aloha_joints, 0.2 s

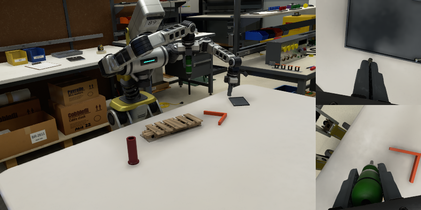R joints 114 -3 -81 86 -56 88 -44, 284 133 1054, -19 17 -97, 67 74 0, 31. L joints 49 94 -64 106 93 -83 -120, 296 469 808, -15 -5 -99, 74 -67 -8, 2. Torso joints 326. Base. Camera 1396 -961 1398, -74 58 -34, 63 77 -7
[0.859, 1.646, -1.122, 1.856, 1.624, -1.441, -2.097, 0.02, 1.992, -0.051, -1.412, 1.503, -0.972, 1.540, -0.772, 0.28, 0.326, 0.000, 0.000, 0.000]

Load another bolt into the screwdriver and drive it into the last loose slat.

[0.863, 1.600, -1.103, 1.838, 1.660, -1.516, -1.928, 0.00, 1.987, -0.087, -1.419, 1.486, -0.983, 1.521, -0.762, 0.19, 0.326, 0.000, 0.000, 0.000]
